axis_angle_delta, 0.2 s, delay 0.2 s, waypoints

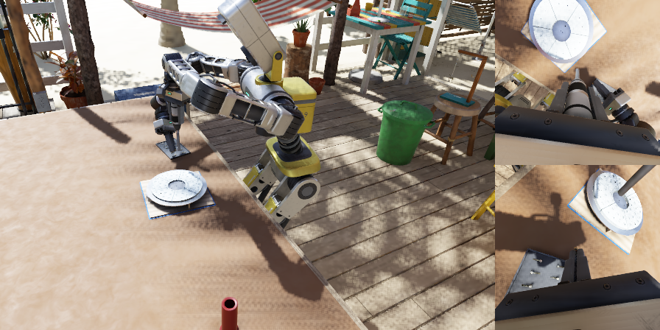R 398 -123 53, -13 67 -73, 59 65 49, 2. L 382 -15 244, 0 0 -100, 62 -78 0, 33. Base. Camera 498 1232 873, -25 -79 -55, -96 28 4

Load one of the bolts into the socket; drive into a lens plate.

right position: -1.1 3.4 2.0; rotation: 0.53 0.72 -0.46 36.1; gripper: 0.0
left position: 0.0 0.0 0.2; gripper: 2.3
base: 0.0 0.0 0.0
